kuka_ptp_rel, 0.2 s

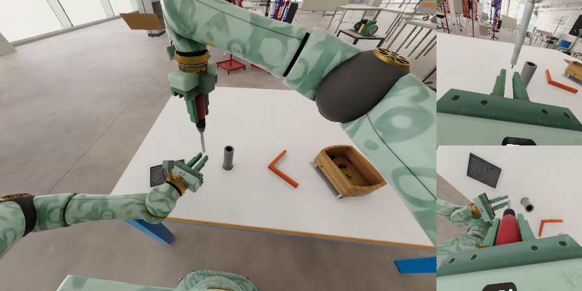R joints 111 -10 -79 60 141 -130 57, 504 91 1059, 0 -1 -100, 87 -50 0, 35. L joints 49 48 -86 123 -31 -62 -66, 494 97 874, 90 -42 -10, -42 -91 0, 16. Torso joints 265. Base. Head 6 48. Camera 176 8 1299, 67 6 -74, 10 -100 0

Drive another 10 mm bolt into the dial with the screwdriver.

R: PTP_REL {A1 0.80, A2 3.14, A3 -0.18, A4 3.32, A5 1.82, A6 -0.56, A7 0.79}
R: GRIP(24.8)
L: PTP_REL {A1 -1.59, A2 2.17, A3 0.86, A4 2.97, A5 1.97, A6 -0.20, A7 1.82}
L: GRIP(12.8)
